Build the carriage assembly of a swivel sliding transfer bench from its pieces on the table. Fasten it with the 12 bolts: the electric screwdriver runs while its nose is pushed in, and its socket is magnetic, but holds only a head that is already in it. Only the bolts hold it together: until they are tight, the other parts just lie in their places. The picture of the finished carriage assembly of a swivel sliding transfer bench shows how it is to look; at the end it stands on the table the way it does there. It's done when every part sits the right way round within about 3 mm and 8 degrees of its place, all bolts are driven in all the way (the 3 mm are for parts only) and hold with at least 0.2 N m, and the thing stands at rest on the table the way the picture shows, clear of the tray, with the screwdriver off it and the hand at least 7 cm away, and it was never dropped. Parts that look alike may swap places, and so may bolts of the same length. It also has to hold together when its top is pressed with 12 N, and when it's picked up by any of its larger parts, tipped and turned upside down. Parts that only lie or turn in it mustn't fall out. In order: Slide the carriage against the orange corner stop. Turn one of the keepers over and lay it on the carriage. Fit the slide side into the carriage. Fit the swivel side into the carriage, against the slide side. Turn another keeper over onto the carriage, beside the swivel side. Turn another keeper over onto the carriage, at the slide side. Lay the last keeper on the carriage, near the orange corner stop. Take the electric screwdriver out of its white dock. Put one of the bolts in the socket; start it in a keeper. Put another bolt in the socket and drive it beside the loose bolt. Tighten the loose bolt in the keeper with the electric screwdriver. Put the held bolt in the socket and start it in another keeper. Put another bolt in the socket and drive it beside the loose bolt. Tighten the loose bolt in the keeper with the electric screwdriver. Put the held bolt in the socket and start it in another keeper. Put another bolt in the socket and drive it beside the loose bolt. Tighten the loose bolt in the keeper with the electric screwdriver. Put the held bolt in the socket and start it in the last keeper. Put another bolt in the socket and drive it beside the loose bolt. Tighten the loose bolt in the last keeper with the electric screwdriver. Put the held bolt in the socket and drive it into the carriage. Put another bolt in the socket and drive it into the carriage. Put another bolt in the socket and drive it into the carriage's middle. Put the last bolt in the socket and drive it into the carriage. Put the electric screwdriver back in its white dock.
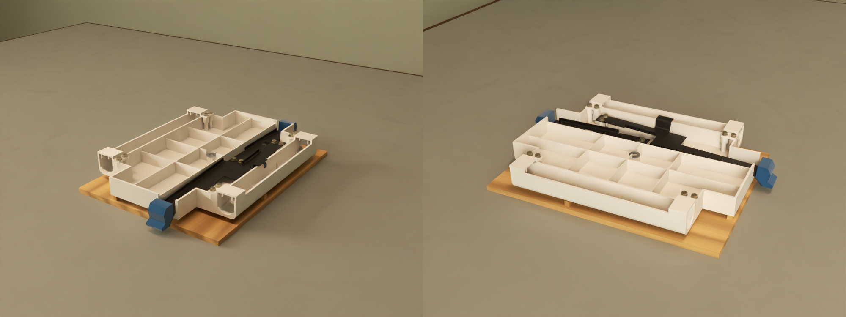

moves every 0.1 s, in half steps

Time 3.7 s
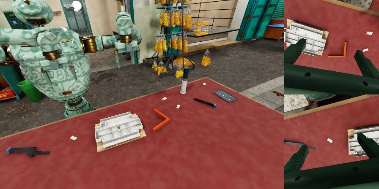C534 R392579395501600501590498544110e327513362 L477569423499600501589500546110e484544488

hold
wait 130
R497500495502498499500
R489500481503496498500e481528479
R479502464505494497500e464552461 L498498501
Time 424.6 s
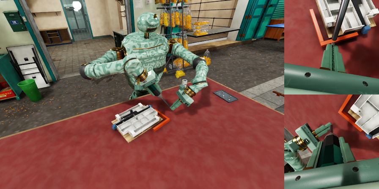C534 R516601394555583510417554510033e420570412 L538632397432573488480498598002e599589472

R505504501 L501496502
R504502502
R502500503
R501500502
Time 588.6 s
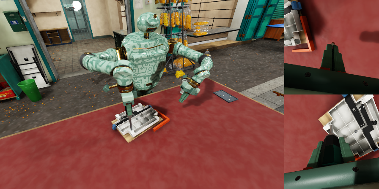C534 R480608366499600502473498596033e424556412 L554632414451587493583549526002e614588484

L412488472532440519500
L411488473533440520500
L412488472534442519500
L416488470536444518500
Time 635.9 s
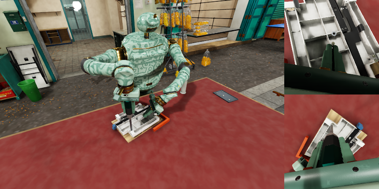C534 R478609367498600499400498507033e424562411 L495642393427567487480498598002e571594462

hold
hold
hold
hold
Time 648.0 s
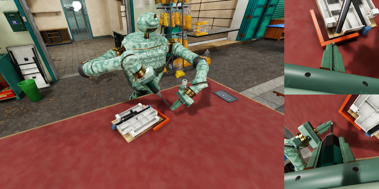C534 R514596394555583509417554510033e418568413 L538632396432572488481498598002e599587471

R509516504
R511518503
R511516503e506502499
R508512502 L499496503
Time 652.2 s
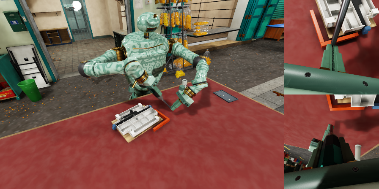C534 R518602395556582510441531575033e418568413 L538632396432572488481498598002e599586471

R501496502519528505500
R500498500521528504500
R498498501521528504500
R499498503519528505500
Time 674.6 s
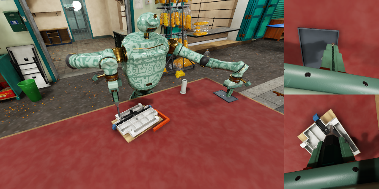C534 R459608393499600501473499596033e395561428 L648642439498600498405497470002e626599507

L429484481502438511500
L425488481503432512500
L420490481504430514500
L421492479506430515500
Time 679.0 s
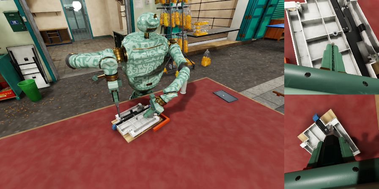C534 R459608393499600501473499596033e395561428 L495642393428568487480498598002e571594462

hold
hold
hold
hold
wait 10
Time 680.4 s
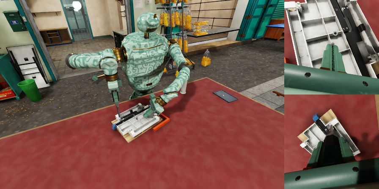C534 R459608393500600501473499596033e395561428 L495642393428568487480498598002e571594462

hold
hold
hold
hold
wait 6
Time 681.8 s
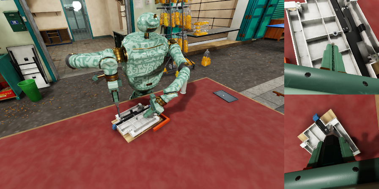C534 R459608393500600501473499596033e395561428 L495642393428568487480498598002e571594462

hold
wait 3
R498502501
R498498501
R500492500
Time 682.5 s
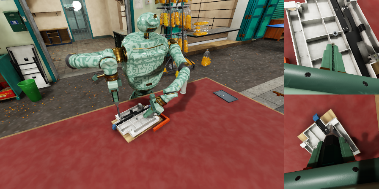C534 R459608393500600501473499596033e395561428 L495642393428568487480498598002e571594462

R503478501
R508462502502500499500 L499506503
R526456501499500491500 L499500503499500498500
R547458498502500483500 L499490503
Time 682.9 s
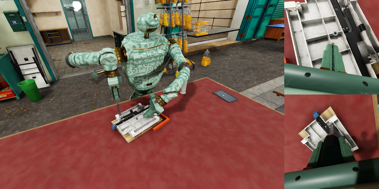C534 R461602393502600502473499596033e397558428 L495642393428568487480498598002e571594462

R573468499505500476500 L499472503
R592478500505500472500e531490478 L511456503
R600484502504500467500 L531456505501500497500
R599484503503500466500 L552468507
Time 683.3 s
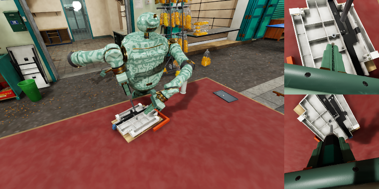C534 R480596393522597506473500596033e404556423 L498634393429569487480499598002e575589462

R599482503503500466500 L573484506502500496500e554482510
R600480502505500465500 L589494506501502495500
R599482503506500466500e532506479 L603498510500502493500
R591488505504500470500 L606500513502500492500
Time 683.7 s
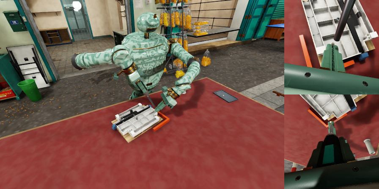C534 R502593393546588510473503596033e411558418 L517632395432572487480499598002e589587465

R573500506502500476500 L602498513502500492500
R551510505502500483500 L587496510501500495500
R530512504 L564498507
R514510504 L538500506501502497500
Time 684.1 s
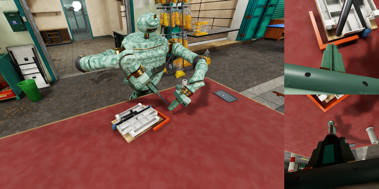C534 R515594394556582511473505596033e416561415 L536632397434574487480499598002e599586470

R504504502 L515500503
hold
R498498501 L501498502
L501498502
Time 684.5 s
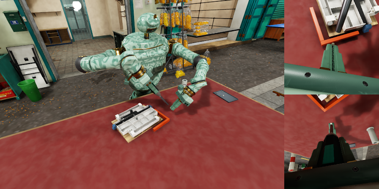C534 R515595394556582511474505596033e416561414 L538632397435575488481499598002e600585471

hold
hold
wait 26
R501498502
R504502502
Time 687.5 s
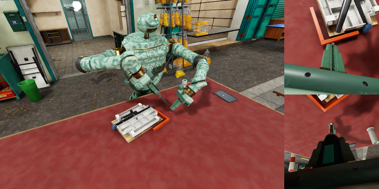C534 R515595394556582511474505596033e416561414 L538632397435575488480499598002e600585471

R506506503
R511512503
R513516502
R513516502
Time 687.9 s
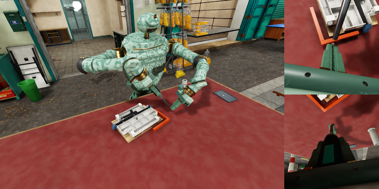C534 R518599394556582511474505596033e418562414 L538632397435575488480499598002e600585471

R512514505
R507508505
R504504502
R501502502
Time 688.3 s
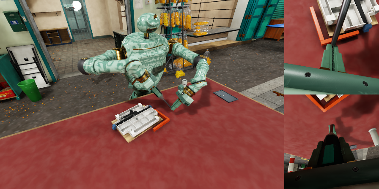C534 R520601395556582511474505596033e419563413 L539632397435575488480499598002e600585471

R499502503
hold
L498494501
hold
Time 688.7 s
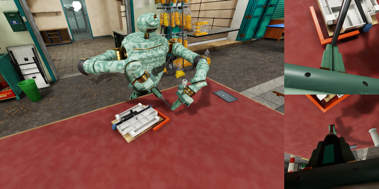C534 R520601395556582511474505596033e419564413 L539632397436576488480499598002e600585471

hold
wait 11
R502500503497496499500
R501500502492488498500
R501500502486480499500
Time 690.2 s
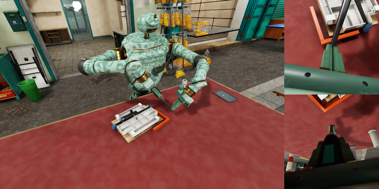C534 R519601395556582511470508595033e419564413 L539632397436576488480499598002e600585471

R501500502482474497500
R501500502479470496500
R501500502479470496500e504502500
R503498501477470497500
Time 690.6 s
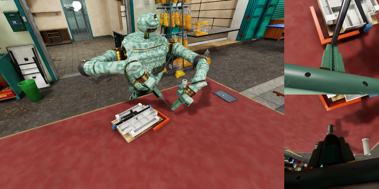C534 R519602395556582511451522584033e419565413 L539632397436576488480499598002e599585471

R502498503478470499500
R501502502479470496500
R501500502479468496500
R501498502479470496500
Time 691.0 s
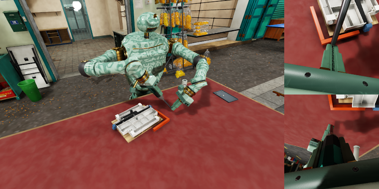C534 R519602395556582511434536566033e420567413 L539632397436576488480499598002e599585471

R502500503479470496500
R502500503479470496500
R499498503479468496500
R499498503479468496500
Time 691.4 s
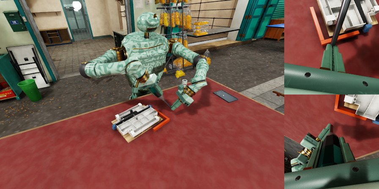C534 R519602395556582510423547543033e420569412 L539632397435575488481499598001e599585471

R501498502479470496500
R502498503479470496500
R500498504482474497500
R500498504486480496500
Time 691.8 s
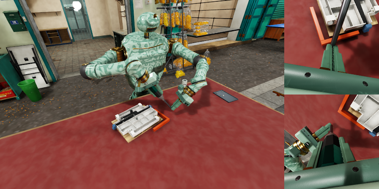C534 R518603395555583509417554517033e420571412 L539632397435575488481499598002e599585471

R499500503492486498500
R499498503
hold
R499496503
hold
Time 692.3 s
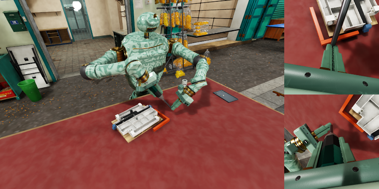C534 R518603395556583509417555510033e420571412 L538632397435575488481499598002e599585471

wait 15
R497496502
hold
hold
R499496503
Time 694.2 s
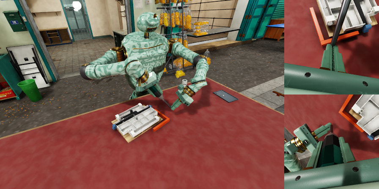C534 R518603395556582509417555510033e420571412 L538632397435575488481499598002e599585471

hold
hold
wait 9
L500500500500500500514
L500500500500500500508
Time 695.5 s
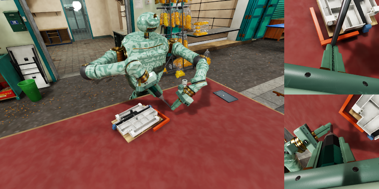C534 R518603395556582509417555510033e420571412 L539632397435575488481499598013e599585471

L499500503
R498494501 L499500503
R496492500 L504502502
R490490499 L513504506501498497500
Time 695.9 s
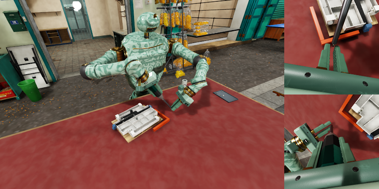C534 R517602395556583510417555510033e420571412 L539633397435575488481498598009e599585471

R484486500499500503500 L524506514501498495500
R472486500499500505500 L541508527503498494500
R460488495499500510500e482480508 L561510541504498491500
R449490495498500513500 L573510550505498488500
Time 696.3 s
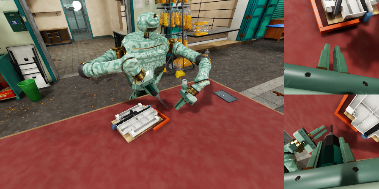C534 R511600394552585509415551510033e417568414 L548635402439579489478498598009e606584476

R441492497496500516500 L576510556505496485500
R437494499497500518500 L578508555506496483500
R437494499497500518500 L584504553507496484500
R439496498497500518500 L586502554507496484500
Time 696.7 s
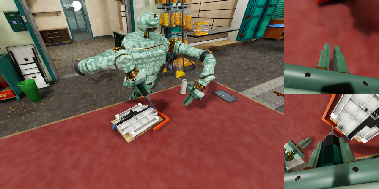C534 R498599393541591507409540509033e411565417 L565637414449585490475496597009e618581487

R439494498498498520500 L590504557507496484500
R439494498498500520500 L587504556504496484500
R437494499497500518500 L587506556506496483500
R438492501497500518500 L587508556507496484500
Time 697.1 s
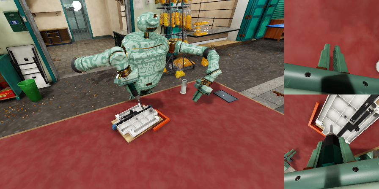C534 R484599393527596505404527508033e406563420 L585638426460591492471496596009e627578499

R437492499497500518500 L586508557505496485500
R437494499497500518500 L587506559504496484500
R436494500497500518500 L583504556506496483500
R434494501498500520500 L585504555506496483500
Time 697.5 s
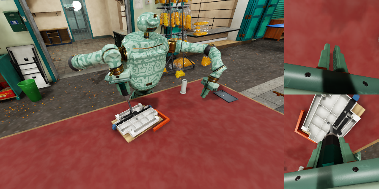C534 R470598392514599502401514508033e401561423 L604640439472596494467496594009e632576512

R436498500499500519500 L584504553504496484500
R444498500497500515500 L585504555504496484500
R453500499496500514500 L584504558504496484500
R465508499497500511500 L586504557504494484500
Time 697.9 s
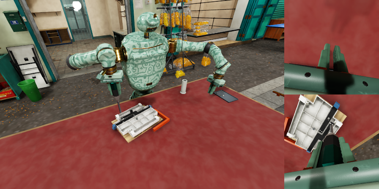C534 R457598392502600500400502508033e397561427 L623641451484599496463498593009e635574524

R479518500 L585502552504494484500
R491524501501500502500 L578502547503496485500
R496522500501500502500 L567504544504496486500
R498516501 L549504534503496489500
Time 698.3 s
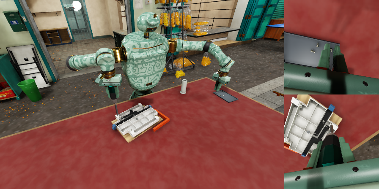C534 R455603392499600500400499508033e396563428 L640642462495600498460499592009e636574533

R500510500 L535502521
R501504502 L518500511501500497500
L505498504501500497500
hold
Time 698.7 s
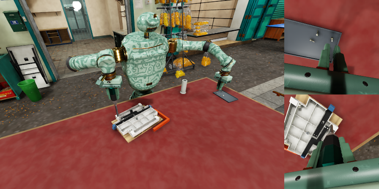C534 R455605392499600500400499508033e396564428 L645643464498600499459500591009e636574535

R498496501
L500500500
hold
hold
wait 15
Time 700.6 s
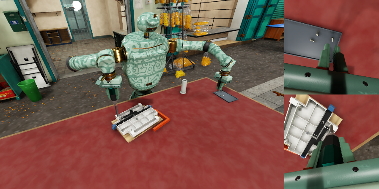C534 R455605392499600500400499508033e395564428 L645643464499600499459500591009e636574535

hold
hold
hold
hold
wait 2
